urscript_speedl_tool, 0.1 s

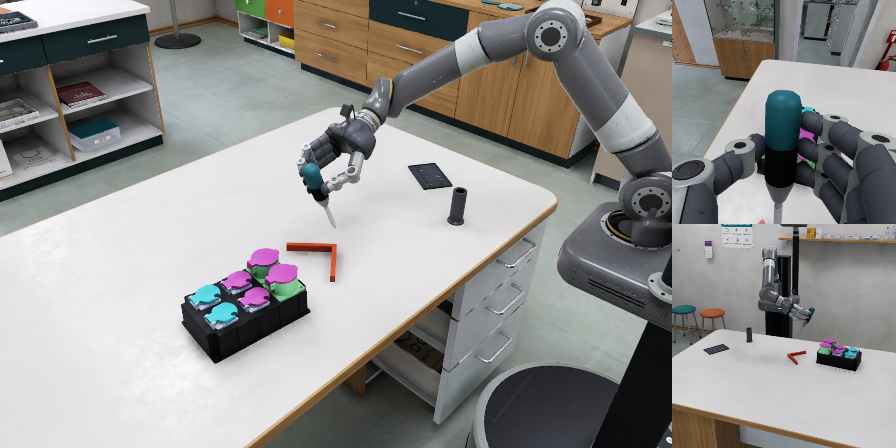R -33 638 1082, -58 41 -71, -78 -1 63, 29, tips 0 -30 176, 30 23 178, 0 23 178, -30 23 178. Base. Camera 915, 1 57 82, 100 -1 0

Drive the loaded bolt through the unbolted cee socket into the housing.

speedl(in_tool([0.113, 0.010, 0.132, -0.64, 0.77, 0.16]), a=5)
rq_move(231)
set_thumb([0.000, 0.000, 0.000])
set_index([0.000, 0.000, 0.000])
set_middle([0.000, 0.000, 0.000])
set_ring([0.000, 0.000, 0.000])
set_base([0.000, 0.000, 0.00])
